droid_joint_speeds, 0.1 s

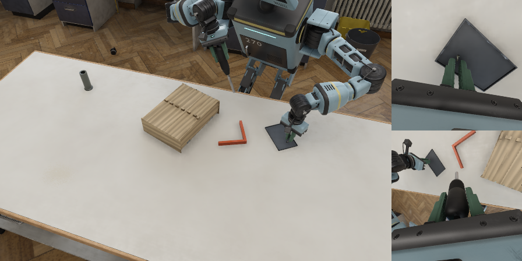R joints 136 22 -70 85 111 -92 45, 514 -19 347, 0 42 -91, 42 -82 -38, 36. L joints 119 63 -100 108 85 -79 -149, 484 342 27, 0 1 -100, -25 -97 -1, 9. Torso joints 340. Base. Camera 1453 501 1107, -54 -38 -75, -56 83 -2

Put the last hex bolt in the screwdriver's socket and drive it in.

[0.00, 0.00, 0.00, 0.00, 0.00, 0.00, 0.00, 1.00, -0.06, 0.01, -0.02, -0.02, -0.05, 0.06, 0.01, 0.83, 0.000, 0.000, 0.000, 0.00]
